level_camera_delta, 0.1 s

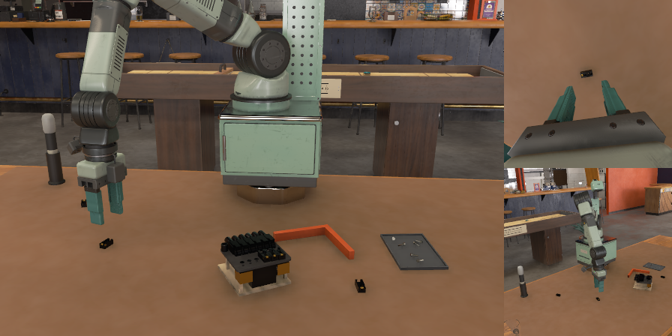R -310 423 960, 0 100 0, 42 0 91, 50. Camera 502, 0 32 95, 100 0 0

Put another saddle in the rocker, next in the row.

R496509501500500501500
